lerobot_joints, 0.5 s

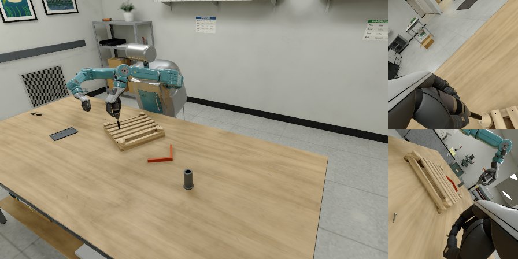R joints 112 61 -91 99 126 -49 -58, 593 -198 90, 21 22 -95, 16 95 26, 0, tips 18 39 106, 20 51 108, 7 45 63. L joints 135 31 -97 63 90 -80 33, 710 237 231, -11 0 -99, -99 -1 11, 25, tips 20 -27 123, 23 -68 124, 6 -67 124. Torso joints 105. Base. Camera 1487 1180 761, -75 -45 -49, -50 87 -2
{"right_j1.pos": 112.2, "right_j2.pos": 61.4, "right_j3.pos": -91.0, "right_j4.pos": 99.0, "right_j5.pos": 126.5, "right_j6.pos": -48.6, "right_j7.pos": -58.2, "right_grip.pos": 0, "right_thumb_x.pos": 17.6, "right_thumb_y.pos": 38.9, "right_thumb_z.pos": 105.9, "right_index_x.pos": 19.9, "right_index_y.pos": 51.5, "right_index_z.pos": 107.7, "right_middle_x.pos": 6.7, "right_middle_y.pos": 44.7, "right_middle_z.pos": 62.8, "left_j1.pos": 135.3, "left_j2.pos": 31.3, "left_j3.pos": -96.7, "left_j4.pos": 63.3, "left_j5.pos": 89.9, "left_j6.pos": -79.7, "left_j7.pos": 32.6, "left_grip.pos": 26, "left_thumb_x.pos": 20.0, "left_thumb_y.pos": -27.1, "left_thumb_z.pos": 123.4, "left_index_x.pos": 23.3, "left_index_y.pos": -67.6, "left_index_z.pos": 124.4, "left_middle_x.pos": 5.6, "left_middle_y.pos": -66.6, "left_middle_z.pos": 123.8, "t1.pos": 105.1, "forward.pos": 0.0, "left.pos": 0.0, "turn_left.pos": 0.0}

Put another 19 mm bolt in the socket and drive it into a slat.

{"right_j1.pos": 112.2, "right_j2.pos": 67.1, "right_j3.pos": -86.7, "right_j4.pos": 108.4, "right_j5.pos": 132.0, "right_j6.pos": -59.8, "right_j7.pos": -86.5, "right_grip.pos": 0, "right_thumb_x.pos": 18.4, "right_thumb_y.pos": 42.5, "right_thumb_z.pos": 104.0, "right_index_x.pos": 20.0, "right_index_y.pos": 48.1, "right_index_z.pos": 105.3, "right_middle_x.pos": 6.7, "right_middle_y.pos": 44.5, "right_middle_z.pos": 63.0, "left_j1.pos": 134.7, "left_j2.pos": 26.4, "left_j3.pos": -91.1, "left_j4.pos": 62.8, "left_j5.pos": 101.0, "left_j6.pos": -82.2, "left_j7.pos": 30.0, "left_grip.pos": 10, "left_thumb_x.pos": 21.1, "left_thumb_y.pos": -59.2, "left_thumb_z.pos": 110.3, "left_index_x.pos": 20.7, "left_index_y.pos": -51.4, "left_index_z.pos": 119.4, "left_middle_x.pos": 5.1, "left_middle_y.pos": -52.6, "left_middle_z.pos": 117.0, "t1.pos": 103.2, "forward.pos": 0.0, "left.pos": 0.0, "turn_left.pos": 0.0}
